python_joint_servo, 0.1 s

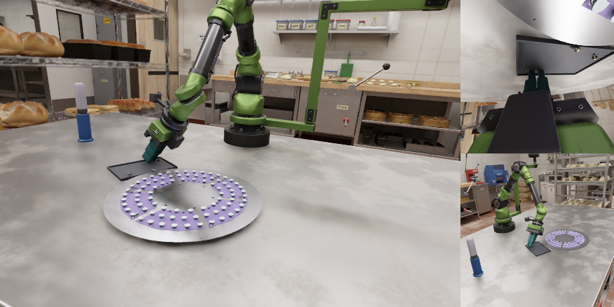R joints -8 36 -12 116 -62 48 -60, 366 -147 21, -4 -60 -80, 100 -6 0, 7. Camera 933 319 263, -88 -36 -30, -39 92 5
arm.servo_j([-0.138, 0.625, -0.212, 2.026, -1.083, 0.837, -1.048])
arm.gripper.move(0.007)

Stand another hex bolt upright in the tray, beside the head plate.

arm.gripper.move(0.004)
